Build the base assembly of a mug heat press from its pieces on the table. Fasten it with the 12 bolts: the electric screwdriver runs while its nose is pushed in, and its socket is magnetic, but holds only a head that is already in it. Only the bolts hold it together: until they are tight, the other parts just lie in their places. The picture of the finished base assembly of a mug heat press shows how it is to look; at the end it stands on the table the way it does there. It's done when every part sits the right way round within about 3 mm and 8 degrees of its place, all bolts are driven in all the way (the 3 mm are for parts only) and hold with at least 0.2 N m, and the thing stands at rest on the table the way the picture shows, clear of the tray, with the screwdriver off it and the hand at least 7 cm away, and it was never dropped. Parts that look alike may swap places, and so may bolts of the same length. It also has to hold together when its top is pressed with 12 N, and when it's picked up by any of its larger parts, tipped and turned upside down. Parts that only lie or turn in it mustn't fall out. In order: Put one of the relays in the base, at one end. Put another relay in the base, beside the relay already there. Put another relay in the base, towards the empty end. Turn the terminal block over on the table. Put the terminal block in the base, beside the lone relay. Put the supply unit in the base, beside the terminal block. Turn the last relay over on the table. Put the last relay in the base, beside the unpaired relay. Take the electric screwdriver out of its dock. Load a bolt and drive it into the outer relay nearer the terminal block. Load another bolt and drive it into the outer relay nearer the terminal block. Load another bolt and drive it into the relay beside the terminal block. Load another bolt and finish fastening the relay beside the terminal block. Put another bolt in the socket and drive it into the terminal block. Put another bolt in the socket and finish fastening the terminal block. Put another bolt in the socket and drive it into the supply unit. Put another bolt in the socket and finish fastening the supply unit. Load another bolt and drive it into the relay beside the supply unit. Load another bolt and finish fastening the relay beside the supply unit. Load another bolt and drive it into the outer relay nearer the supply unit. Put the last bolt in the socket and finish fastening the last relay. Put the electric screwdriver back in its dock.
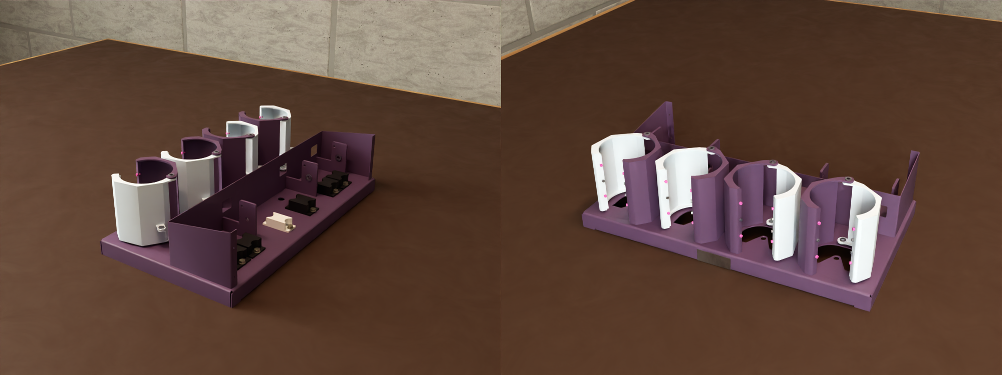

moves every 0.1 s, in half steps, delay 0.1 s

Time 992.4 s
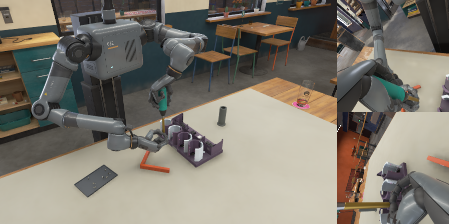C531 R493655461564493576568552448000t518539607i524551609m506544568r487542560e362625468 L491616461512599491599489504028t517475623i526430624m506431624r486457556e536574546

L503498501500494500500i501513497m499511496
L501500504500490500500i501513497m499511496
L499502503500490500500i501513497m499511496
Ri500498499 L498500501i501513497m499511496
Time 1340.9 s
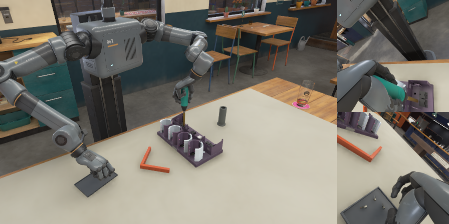C531 R429675416507600501592494462011t518527608i526566609m506544575r487540567e336580457 L518633501508599491597490479028t517474623i526429624m506430624r486457556e541579584

Li501513497m499512496
Li501513497m499512496
Li501513497m499512496
Li501513497m499512496
Li501513497m499512496
Li501513497m499512496
Li501513497m499512495
Li501513497m499512495
Li501513497m499512496
Li501513497m499512496
Li501513497m499512496
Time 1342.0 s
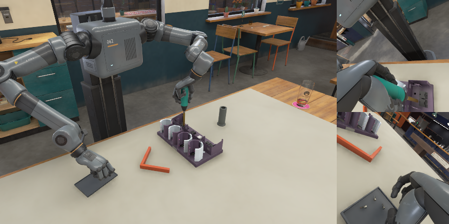C531 R429675416507600501592494462011t518527608i526566609m506544575r487540567e336580457 L518633501508599491597490479028t517474623i526429624m506430624r486457556e541579584

Li501513497m499512496
Li501513497m499512496
Li501513497m499512496
Li501513497m499512496
Li501513497m499512496
Li501513497m499512496
Li501513497m499512496
Li501513497m499512496
Li501513497m499512496
Li501513497m499512496
Li501513497m499512496
Li501513497m499512496
Li501513497m499512495
Li501513497m499512495
Li501513497m499512496
Li501513497m499512496
Li501513497m499512496
Li501513497m499512496
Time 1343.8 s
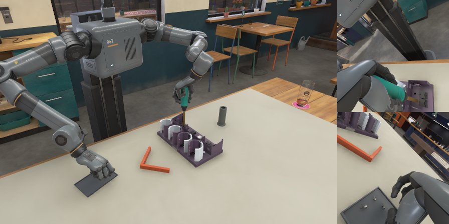C531 R429675416507600501592494462011t518527608i526566609m506544575r487540567e336580457 L518633501508599491597490479028t517474623i526429624m506430624r486457556e541579584

Li501513497m499512496
Li501513497m499512496
Li501513497m499512496
Li501513497m499512496
Li501513497m499512496
Li501513497m499512496
Li501513497m499512496
Li501513497m499512496
Li501513497m499512496
Li501513497m499512496
Li501513497m499512496
Lt502474491i501513497m499512496
Li501513497m499512496
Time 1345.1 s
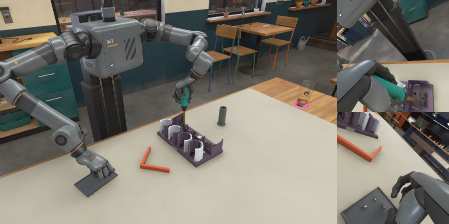C531 R429675416507600501592494462011t518527608i526566609m506544575r487540567e336580457 L518633501508599491597490479028t517474623i526429624m506430624r486457556e541579584

L500500500i501513497m499512495
L500504500i501513497m499512495
L501508502i501513497m499512495
L501512502i501513497m499512496
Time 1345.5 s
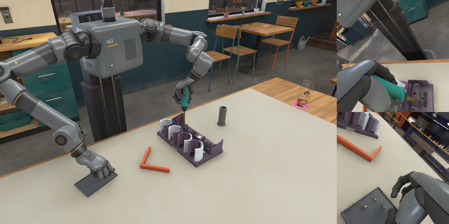C531 R429675416507600501592494462011t518527608i526566609m506544575r487540567e336580457 L518634501509599491597490479028t517474623i526430624m506430624r486457556e541579584

L500512500i501513497m499512496
L500510500i501513497m499512496
R500500500 L500506500i501513497m499512496
L498502501i501513497m499512496
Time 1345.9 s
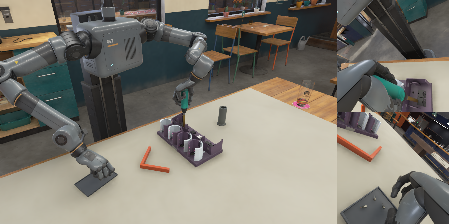C531 R429675416507600501592494462011t518527608i526566609m506544575r487540567e336580457 L518637501508599491597490479028t517474623i526430624m506430624r486457556e541581584

Li501513497m499512496
L500498500i501513497m499512496
L501498502i501513497m499512496
L499498504i501513497m499512496
L497498503i501513497m499512496
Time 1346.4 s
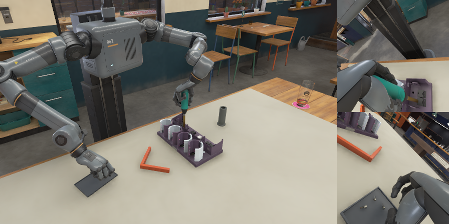C531 R429675416507600501592494462011t518527608i526566609m506544575r487540567e336580457 L518637501509599491597490479028t517474623i526430624m506430624r486457556e541581584

L496498499i501513497m499513496
L499498496i501513497m499513496
L505498496i501513497m499512495
L504498501i501513497m499512495
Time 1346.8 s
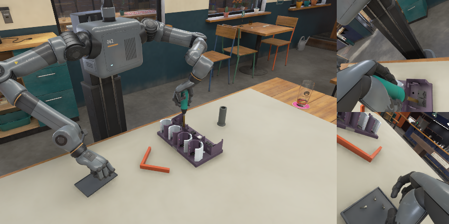C531 R429675416507600501592494462011t518527608i526566609m506544575r487540567e336580457 L518637501509599491597490479028t517474623i526430624m506430624r486457556e541581584

L500498506i501513497m499513495
L495498504i501513497m499512496
L495498498t503474491i501513497m499512496
L499498496i501513497m499512496
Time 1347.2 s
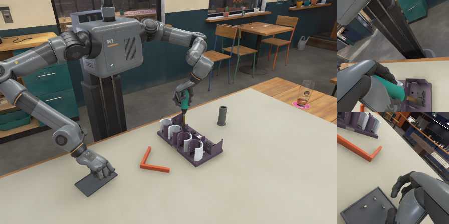C531 R429675416507600501592494462011t518527608i526566609m506544575r487540567e336580457 L518638501508599491597490479028t516474623i526430624m506430624r486457556e541581584

L504498499i501513497m499512496
L503498503i501513497m499512496
L498496505i501513497m499513496
L497498503i501513497m499513496
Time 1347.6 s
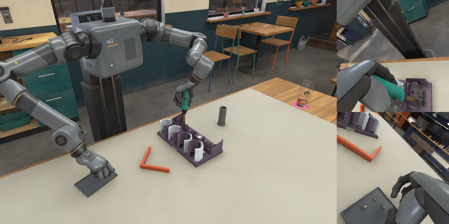C531 R429675416507600501592494462011t518527608i526566609m506544575r487540567e336580457 L518638501508599491597490479028t517474623i526430624m506430624r486457556e541581584

L500502500i501513497m499513496
Lt504474491i501513497m499512495
Li501513497m499513495
Li501513497m499513495
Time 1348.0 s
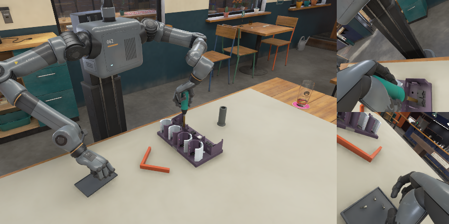C531 R429675416507600501592494462011t518527608i526566609m506544575r487540567e336580457 L518638501508599491597490479028t517474623i526430624m506430624r486457556e541582585

L498496501i501513497m499512496
Li501513497m499512496
Li501513497m499512496
Li501513497m499512496
Lt502474491i501513497m499512496
Li501513497m499512496
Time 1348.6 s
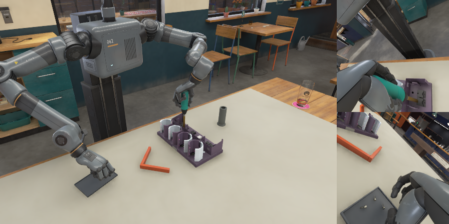C531 R429675416507600501592494462011t518527608i526566609m506544575r487540567e336580457 L518638501508599491597490479028t517474623i526429624m506431624r486457556e541582584

Li501513497m499512496
Li501513497m499512496
Li501513497m499512496
Li501513497m499512496
Li501513497m499512496
Li501513497m499512496
Li501513497m499512496
Li501513497m499512496
Li501513497m499512496
Li501513497m499512496
Li501513497m499512496
Li501513497m499512496
Li501513497m499512496
Li501513497m499512496
Li501513497m499512495
Li501513497m499512495
Li501513497m499512496
Li501513497m499512496
Li501513497m499512496
Li501513497m499512496
Li501513497m499512496
Li501513497m499512496
Li501513497m499512496
Li501513497m499512496
Li501513497m499512496
Li501513497m499512496
R501496497t500505500i500495500 Li501513497m499512496
R507488489 Li501513497m499512496
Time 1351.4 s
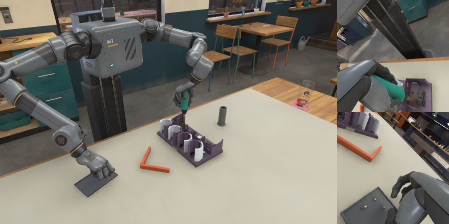C531 R429675416507600501592494462011t518527608i526566609m506544575r487540567e336580457 L518638501508599491597490479028t517474623i526430624m506430624r486457556e541582584

R515480476500496500500 Li501513497m499512496
R528474459502490499500t500501499i500499499m500500499r500500499 Li501513497m499512496
R535474450502486499500t500501499i500499499m500500497r500500497 Li501513497m499512496
R530478447503486501500e559442439 Li501513497m499512496
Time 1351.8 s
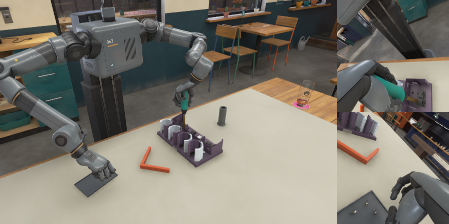C531 R433671411507600502594494466004t518532608i525561609m506544574r487540567e340574450 L518638501509599491597490479028t517474623i526430624m506430624r486457556e541582584

R523482450501486502500i500499500m500500497r500500497 Li501513497m499512496e503494501
R521482452501486502500t500501500i500498500m500500497r500500497 Li501513497m499512496
R529482450503480501500t500501500m500500497r500500497e529526479 Li501513497m499512496
R538488446505466502500t500502500m500500497r500501498e529580486 Li501513497m499512496
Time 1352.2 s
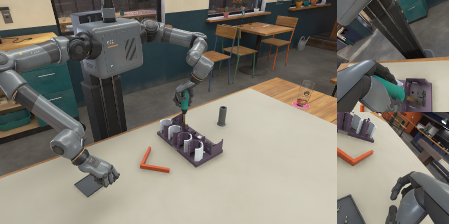C531 R439667400506600503597495476003t518533607i525560608m506544571r487540563e352565439 L518638501509599491597490479028t517474623i526430624m506430624r486457556e541581584

R539488453508452504500t499500501i500501501m500500505r500500505 Li501513497m499512496
R529492479508442504500 Li501513497m499512496
R510500511508438504500m500500506 Li501513497m499512496
R489506542506436506500t500499500 Li501513497m499512496
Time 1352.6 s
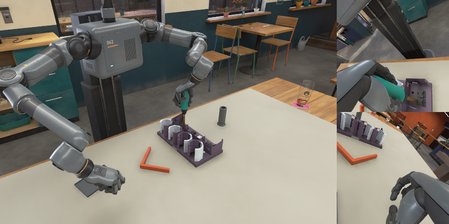C531 R446665391502600509600498508001t517533607i525559609m506543573r487540565e360581435 L518638501509599491597490479028t517474623i526430624m506430624r486457556e541581584

R476510559505436507500 Li501513497m499512496
R471514563505436509500 Li501513497m499512496
R470516561505436509500 Li501513497m499512496
R472516559503436509500 Li501513497m499512496
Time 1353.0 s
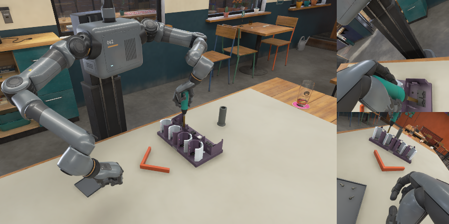C531 R441667404491599512581501559003t517533608i525560609m506544575r487540567e367587434 L518638501509599491597490479028t517474623i526430624m506430624r486457556e541581584

R475518555501434510500 Li501513497m499512496
R475522551500434513500e527508493 Li501513497m499512496
R478524546500438511500 Li501513497m499512496
R483522538499446509500 Li501513497m499512496
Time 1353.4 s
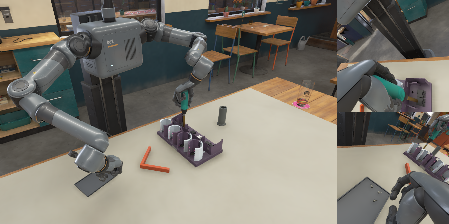C531 R436671414481598506549504587003t517533608i525560609m506544575r487540567e370589433 L518638501509599491597490479028t517474623i526430624m506430624r486457556e541581584

R486522526498456507500 Li501513497m499512496
R493516517498468505500 Li501513497m499513496
R497510510499482504500 Li501513497m499512496
R498504505501492502500 Lt503474491i501513497m499513495
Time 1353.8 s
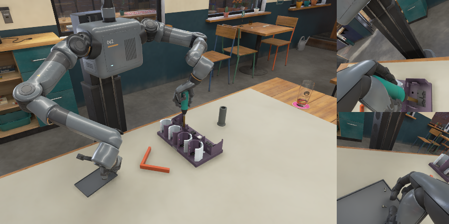C531 R433675420475597498517507598003t517533608i525560609m506544575r487540567e374591433 L518638501508599491597490479028t517474623i526430624m506430624r486457556e541581584

Li501513497m499512495
Li501513497m499512495
Li501513497m499512496
Li501513497m499512496
Li501513497m499512496
Li501513497m499512496
Li501513497m499512496
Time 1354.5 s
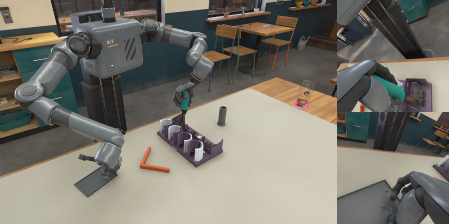C531 R433676420474597497513506599003t517533608i525560609m506544575r487540567e375592433 L518638501508599491597490479028t517474623i526430624m506430624r486457556e541581584

R496504499 Li501513497m499512496
R494510500 Li501513497m499512496
R490518501 Li501513497m499512496
R487522500 Li501513497m499512496
R491520499 Li501513497m499512495
